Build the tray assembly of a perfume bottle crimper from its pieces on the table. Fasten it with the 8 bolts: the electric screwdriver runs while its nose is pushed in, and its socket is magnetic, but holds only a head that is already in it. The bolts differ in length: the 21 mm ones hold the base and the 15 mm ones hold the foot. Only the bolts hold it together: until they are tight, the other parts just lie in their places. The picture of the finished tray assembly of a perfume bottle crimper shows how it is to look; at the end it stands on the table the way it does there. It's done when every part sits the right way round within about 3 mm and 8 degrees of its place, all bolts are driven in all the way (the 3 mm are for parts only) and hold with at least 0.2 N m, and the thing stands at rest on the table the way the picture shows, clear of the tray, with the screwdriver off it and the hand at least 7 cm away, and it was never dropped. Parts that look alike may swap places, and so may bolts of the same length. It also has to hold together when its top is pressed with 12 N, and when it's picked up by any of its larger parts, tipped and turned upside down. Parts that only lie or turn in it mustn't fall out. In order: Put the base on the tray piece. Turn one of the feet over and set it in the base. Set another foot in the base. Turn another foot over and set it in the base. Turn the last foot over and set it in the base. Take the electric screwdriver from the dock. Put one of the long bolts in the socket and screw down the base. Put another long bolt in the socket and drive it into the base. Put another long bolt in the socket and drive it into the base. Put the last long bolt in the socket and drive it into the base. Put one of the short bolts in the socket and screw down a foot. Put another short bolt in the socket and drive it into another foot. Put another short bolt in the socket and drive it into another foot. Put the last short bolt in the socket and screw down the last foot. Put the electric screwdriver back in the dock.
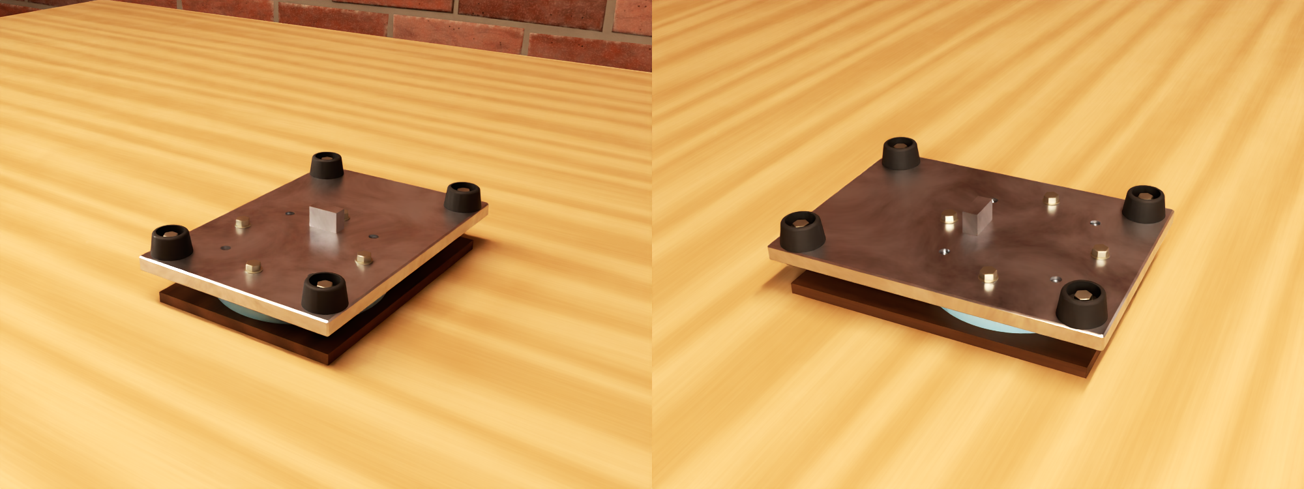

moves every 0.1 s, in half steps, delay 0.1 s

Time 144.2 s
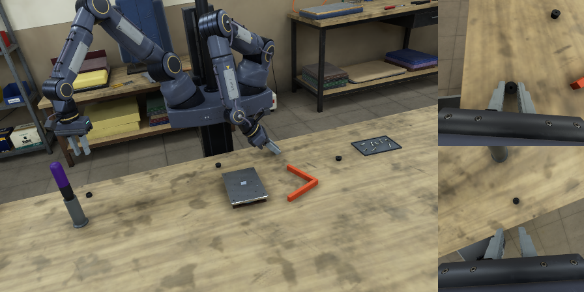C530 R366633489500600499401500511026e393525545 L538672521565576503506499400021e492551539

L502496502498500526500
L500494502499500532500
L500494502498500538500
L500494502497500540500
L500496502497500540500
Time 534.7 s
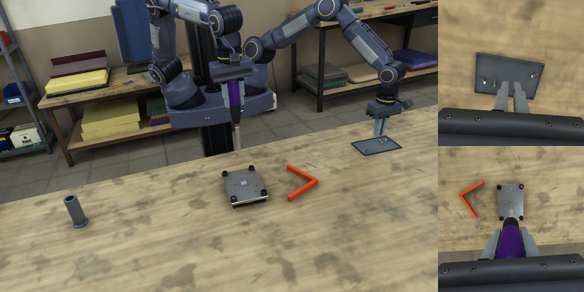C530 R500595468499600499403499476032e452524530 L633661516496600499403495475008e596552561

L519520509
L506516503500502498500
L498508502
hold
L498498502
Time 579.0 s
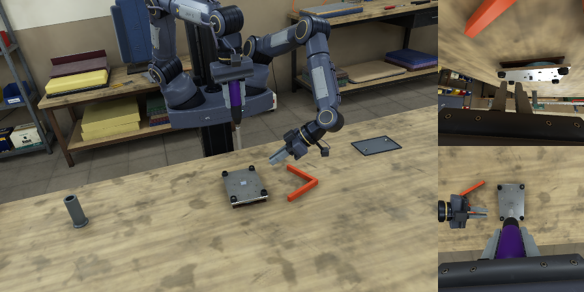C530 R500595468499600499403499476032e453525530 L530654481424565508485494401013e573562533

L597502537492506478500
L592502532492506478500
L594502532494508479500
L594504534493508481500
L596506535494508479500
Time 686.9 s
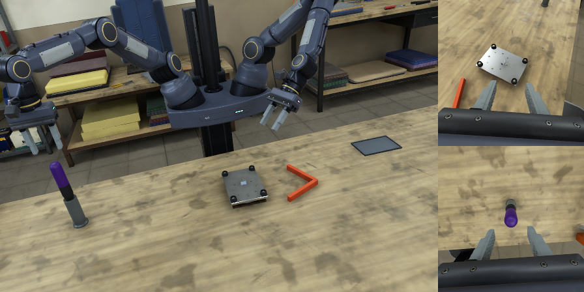C530 R366604447499600498403499476056e401542519 L527630494439569461445499584050e592540571

done
